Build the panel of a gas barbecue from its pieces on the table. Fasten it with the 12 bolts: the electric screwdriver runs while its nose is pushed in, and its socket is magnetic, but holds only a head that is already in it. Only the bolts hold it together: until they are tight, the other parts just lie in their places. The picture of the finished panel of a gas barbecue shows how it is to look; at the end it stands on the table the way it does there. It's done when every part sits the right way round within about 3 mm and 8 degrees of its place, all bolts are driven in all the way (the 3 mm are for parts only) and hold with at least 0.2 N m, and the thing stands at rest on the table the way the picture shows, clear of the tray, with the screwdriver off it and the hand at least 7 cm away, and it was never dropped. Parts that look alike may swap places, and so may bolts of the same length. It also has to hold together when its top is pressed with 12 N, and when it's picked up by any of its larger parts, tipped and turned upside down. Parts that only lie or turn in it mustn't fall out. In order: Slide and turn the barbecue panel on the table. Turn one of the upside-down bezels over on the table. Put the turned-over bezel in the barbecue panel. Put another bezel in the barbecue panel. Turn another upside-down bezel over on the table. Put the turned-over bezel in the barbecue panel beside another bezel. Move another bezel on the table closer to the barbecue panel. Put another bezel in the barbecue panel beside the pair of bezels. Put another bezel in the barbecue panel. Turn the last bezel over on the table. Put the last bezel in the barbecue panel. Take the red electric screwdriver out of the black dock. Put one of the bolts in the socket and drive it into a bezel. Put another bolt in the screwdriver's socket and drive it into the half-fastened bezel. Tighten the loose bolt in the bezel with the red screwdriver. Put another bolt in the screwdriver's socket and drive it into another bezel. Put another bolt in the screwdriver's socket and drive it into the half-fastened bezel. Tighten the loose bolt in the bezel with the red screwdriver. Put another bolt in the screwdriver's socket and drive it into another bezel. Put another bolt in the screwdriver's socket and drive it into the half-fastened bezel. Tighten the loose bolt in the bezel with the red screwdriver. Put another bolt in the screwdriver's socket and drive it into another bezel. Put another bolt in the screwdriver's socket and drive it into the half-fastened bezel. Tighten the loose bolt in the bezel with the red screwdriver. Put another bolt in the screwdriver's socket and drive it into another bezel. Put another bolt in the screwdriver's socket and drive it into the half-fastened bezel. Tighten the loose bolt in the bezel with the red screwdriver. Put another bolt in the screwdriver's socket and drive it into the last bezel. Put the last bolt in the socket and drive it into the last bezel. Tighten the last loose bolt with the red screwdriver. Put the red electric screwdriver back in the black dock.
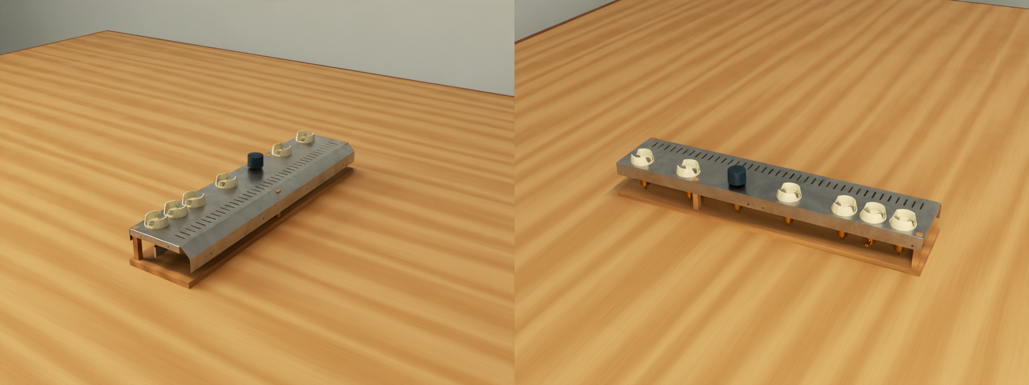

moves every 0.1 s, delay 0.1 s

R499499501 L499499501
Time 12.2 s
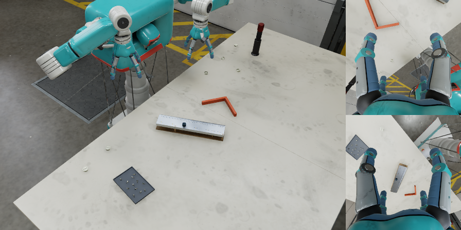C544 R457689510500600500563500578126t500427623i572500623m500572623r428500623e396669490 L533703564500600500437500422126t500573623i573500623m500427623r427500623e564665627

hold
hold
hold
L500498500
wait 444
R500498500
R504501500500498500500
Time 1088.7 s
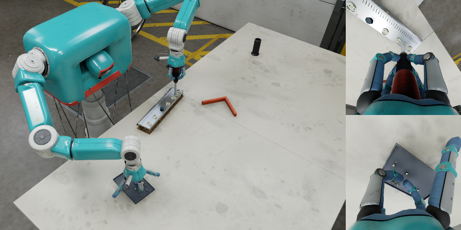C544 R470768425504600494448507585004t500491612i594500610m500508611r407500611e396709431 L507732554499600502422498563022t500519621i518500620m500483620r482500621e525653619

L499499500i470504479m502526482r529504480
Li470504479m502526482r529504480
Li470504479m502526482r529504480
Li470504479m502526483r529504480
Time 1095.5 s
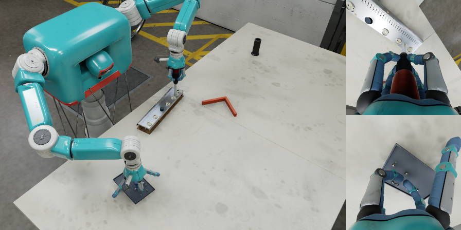C544 R470768425504600494448507585004t500491612i594500610m500508611r407500611e396709431 L507734554499600502422498562022t500519621i518500620m500483620r482500621e526654618

Li470504479m502527482r529504480
L499502501500500500500i470504479m502527482r529504480
Li470504479m502527482r529504480
Li470504479m502527482r529504480
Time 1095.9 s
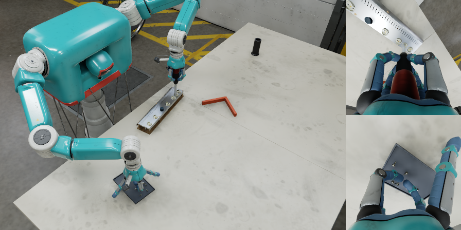C544 R470768425504600494448507585004t500491612i594500610m500508611r407500611e396709431 L507734554499600501422498562022t500519621i518500620m500483620r482500621e526654618

L500501501i470504479m502527482r529504480
Li470504479m502527482r529504480
Li470504479m502527482r529504480
Li470504479m502527482r529504480
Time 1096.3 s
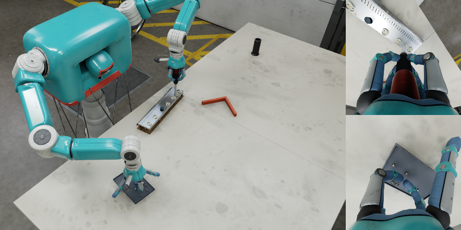C544 R470768425504600494448507585004t500491612i594500610m500508611r407500611e396709431 L507734554499600501422499562022t500519621i518500620m500483620r482500621e526654618

Li470504479m502527482r529504480
Li470504479m502527482r529504480
Li470504479m502527482r529504480
Li470504479m502527482r529504480
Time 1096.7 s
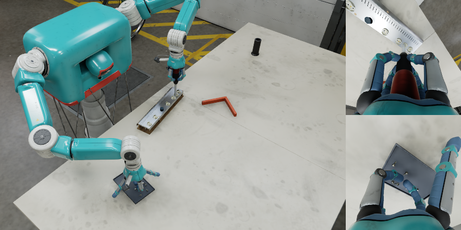C544 R470768425504600494448507585004t500491612i594500610m500508611r407500611e396709431 L507734554499600501422498562022t500519621i518500620m500483620r482500621e526654618

Li470504479m502527482r529504480
Li470504479m502527482r529504480
Li470504479m502527482r529504480
Li470504479m502527482r529504480
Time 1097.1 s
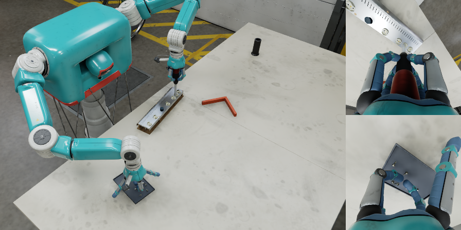C544 R470768425504600494448507585004t500491612i594500610m500508611r407500611e396709431 L507734554499600501422498562022t500519621i518500620m500483620r482500621e526654618

Li470504479m502527482r529504480
Li470504479m502527482r529504480
Li470504479m502527482r529504480
Li470504479m502527482r529504480
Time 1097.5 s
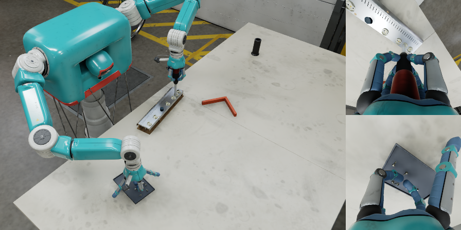C544 R470768425504600494448507585004t500491612i594500610m500508611r407500611e396709431 L507734554499600501422498562022t500519621i518500620m500483620r482500621e526654618

Li470504479m502527482r529504480
Li470504479m502527482r529504480
Li470504479m502527482r529504480
Li470504479m502527482r529504480
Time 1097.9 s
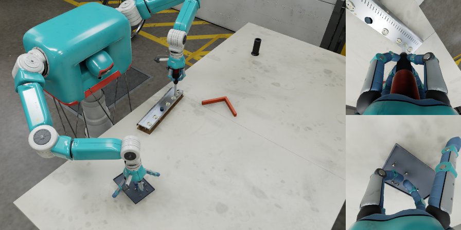C544 R470768425504600494448507585004t500491612i594500610m500508611r407500611e396709431 L507734554499600501422498562022t500519621i518500620m500483620r482500621e526654618

Li470504479m502527482r529504480
Li470504479m502527482r529504480
Li470504479m502527482r529504480
Li470504479m502527482r529504480
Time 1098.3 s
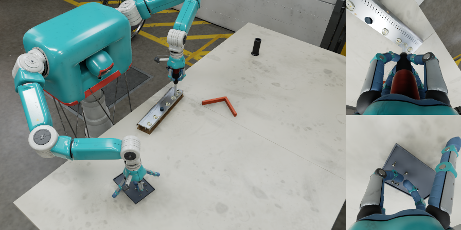C544 R470768425504600494448507585004t500491612i594500610m500508611r407500611e396709431 L507734554499600501422498562022t500519621i518500620m500483620r482500621e526654618

Li470504479m502527482r529504480
Li470504479m502527482r529504480
Lt500480487i470504479m502527482r529504480
Li470504479m502527482r529504480
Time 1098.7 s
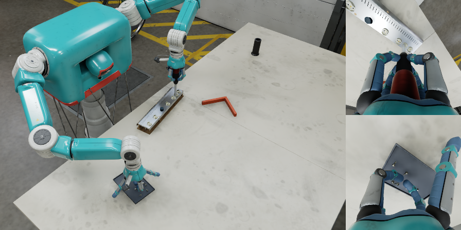C544 R470768425504600494448507585004t500491612i594500610m500508611r407500611e396709431 L507734554499600501422498562022t500519621i518500620m500483620r482500621e526654618

Li470504480m502527482r529504481
Li470504480m502527482r529504481
Li470504480m502527482r529504481
Li470504480m502527482r529504481
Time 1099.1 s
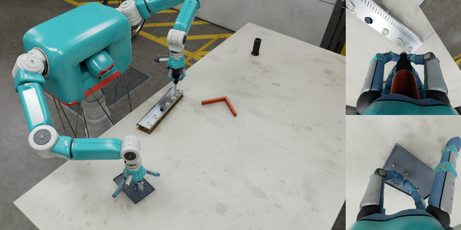C544 R470768425504600494448507585004t500491612i594500610m500508611r407500611e396709431 L507734554499600501422499562022t500519620i518500620m500483620r482500621e526654618

Li470504480m502527482r529504481
Li470504480m502527482r529504481
Li470504480m502527482r529504481
Li470504480m502527482r529504481
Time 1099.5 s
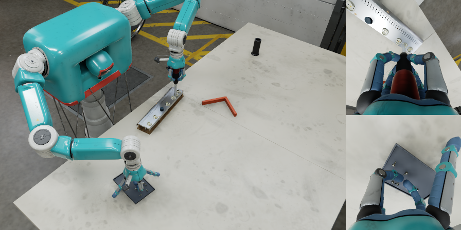C544 R470768425504600494448507585004t500491612i594500610m500508611r407500611e396709431 L507734554499600501422499562022t500519620i518500620m500483620r482500621e526654618

Li470504480m502527482r529504481
Lt500480488i470504480m502527482r529504481
Li470504480m502527482r529504481
Li470504480m502527482r529504481
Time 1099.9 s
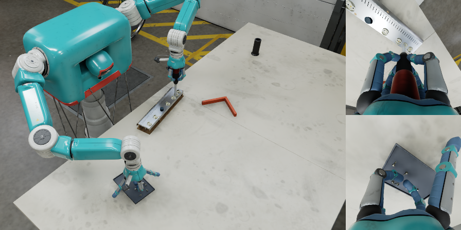C544 R470768425504600494448507585004t500491612i594500610m500508611r407500611e396709431 L507734554499600501422499562022t500519620i518500620m500483620r482500621e526654618

Li470504480m502527482r529504481
Li470504480m502527482r529504481
Li470504480m502527482r529504481
Li470504480m502527482r529504481
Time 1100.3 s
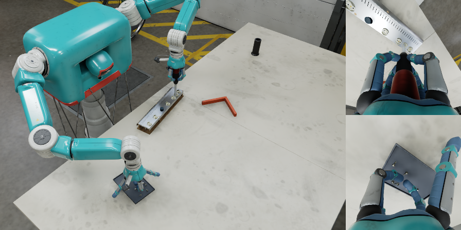C544 R470768425504600494448507585004t500491612i594500610m500508611r407500611e396709431 L507734554499600501422499562022t500519621i518500620m500483620r482500621e526654618

Li470504480m502527482r529504481
L499502501t500483491i475502485m502523487r524502486
Lt500493497i490501496m501509496r510501496
Lt500501500i500500501m500499500r500500501
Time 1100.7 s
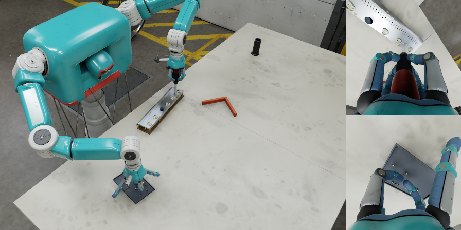C544 R470768425504600494448507585004t500491612i594500610m500508611r407500611e396709431 L507734554499600501422499562022t500519621i518500620m500483620r482500621e526654618

Li499500500m500500499r501500500
Lt500501501i500500501m500500501r501500500
Lt500491497i485500494m500514495r516500493
Lt500481491i473500484m500526485r528500483
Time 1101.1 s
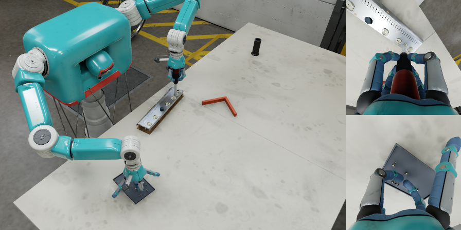C544 R470768425504600494448507585004t500491612i594500610m500508611r407500611e396709431 L507734554499600501422499562027t500521621i520500622m500481621r480500622e526654618

Lt500478487i468500478m500531479r532500478
hold
hold
hold
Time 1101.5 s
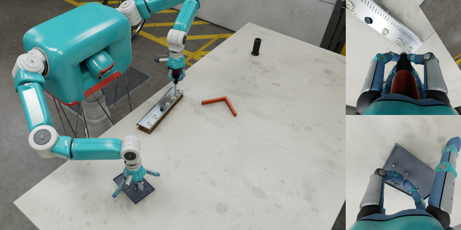C544 R470768425504600494448507585004t500491612i594500610m500508611r407500611e396709431 L507734554499600501422499562022t500519621i518500621m500483621r482500621e526654618

hold
hold
hold
Lm500529480
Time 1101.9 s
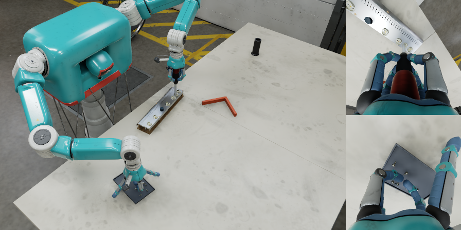C544 R470768425504600494448507585004t500491612i594500610m500508611r407500611e396709431 L507734554499600501422499562022t500519621i518500621m500483621r482500621e526654618

hold
hold
hold
hold
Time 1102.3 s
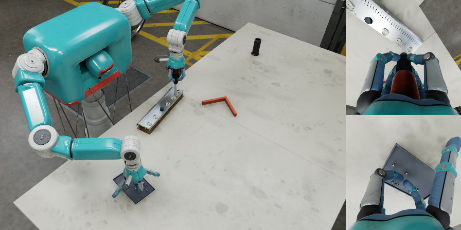C544 R470768425504600494448507585004t500491612i594500610m500508611r407500611e396709431 L507734554499600501422499562022t500519621i518500621m500483621r482500621e526654618

hold
hold
hold
hold
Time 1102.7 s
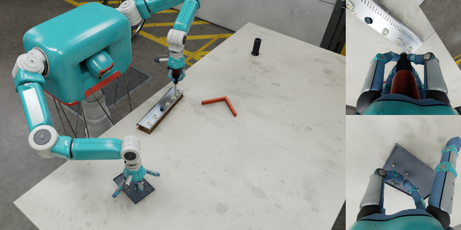C544 R470768425504600494448507585004t500491612i594500610m500508611r407500611e396709431 L507734554499600501422499562022t500519621i518500621m500483621r482500621e526654618

hold
hold
hold
Li469500478
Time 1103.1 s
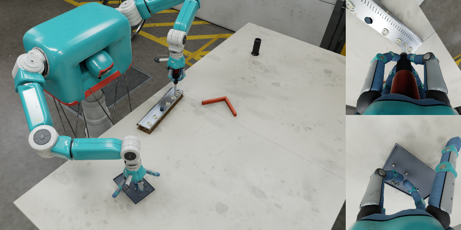C544 R470768425504600494448507585004t500491612i594500610m500508611r407500611e396709431 L507734554499600501422499562022t500519621i518500621m500483621r482500621e526654618

hold
hold
hold
hold
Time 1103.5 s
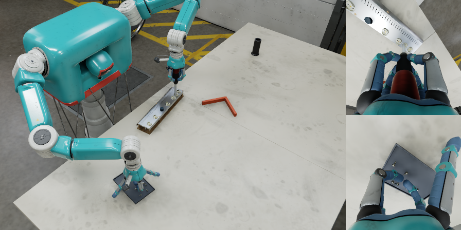C544 R470768425504600494448507585004t500491612i594500610m500508611r407500611e396709431 L507734554499600501422499562022t500519621i518500621m500483621r482500621e526654618

hold
hold
hold
hold
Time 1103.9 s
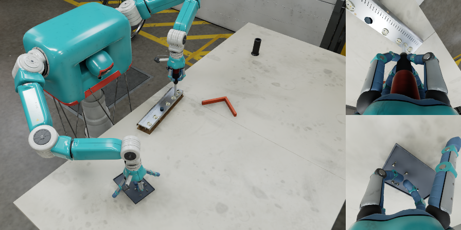C544 R470768425504600494448507585004t500491612i594500610m500508611r407500611e396709431 L507734554499600501422499562022t500519621i518500621m500483621r482500621e526654618

hold
hold
hold
hold
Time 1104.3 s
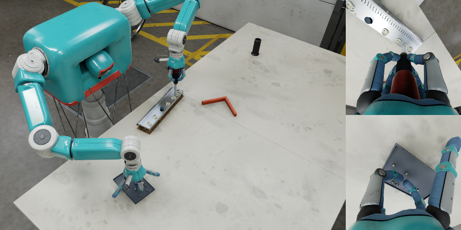C544 R470768425504600494448507585004t500491612i594500610m500508611r407500611e396709431 L507734554499600501422499562022t500519621i518500621m500483621r482500621e526654618

hold
hold
hold
hold
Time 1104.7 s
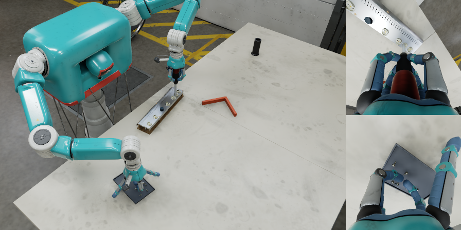C544 R470768425504600494448507585004t500491612i594500610m500508611r407500611e396709431 L507734554499600501422499562022t500519621i518500621m500483621r482500621e526654618

hold
hold
hold
hold
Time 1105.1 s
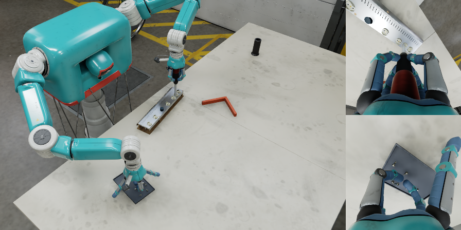C544 R470768425504600494448507585004t500491612i594500610m500508611r407500611e396709431 L507734554499600501422499562022t500519621i518500621m500483621r482500621e526654618

hold
hold
Li469500477
hold
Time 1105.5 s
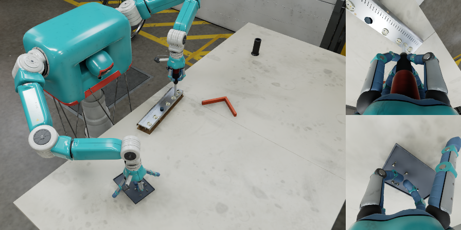C544 R470768425504600494448507585004t500491612i594500610m500508611r407500611e396709431 L507734554499600501422499562022t500519621i518500621m500483621r482500621e526654618

hold
hold
hold
hold
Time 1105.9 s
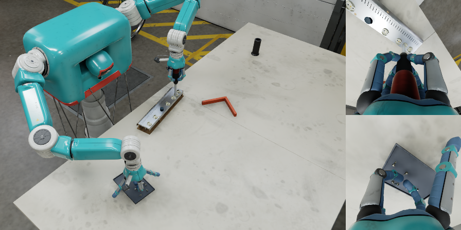C544 R470768425504600494448507585004t500491612i594500610m500508611r407500611e396709431 L507734554499600501422499562022t500519621i518500621m500483621r482500621e526654618

Lr531500479
hold
hold
hold
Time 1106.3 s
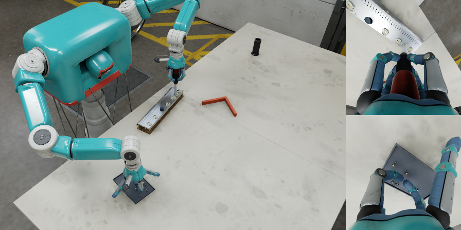C544 R470768425504600494448507585004t500491612i594500610m500508611r407500611e396709431 L507734554499600501422499562022t500519621i518500621m500483621r482500621e526654618

hold
hold
hold
hold
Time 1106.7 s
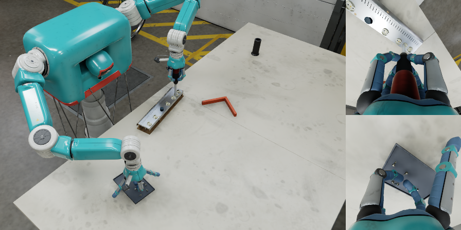C544 R470768425504600494448507585004t500491612i594500610m500508611r407500611e396709431 L507734554499600501422499562022t500519621i518500621m500483621r482500621e526654618

hold
R500500501
R499505502500499500500 L500500501500500501500
R499509503 L501499502499500502500
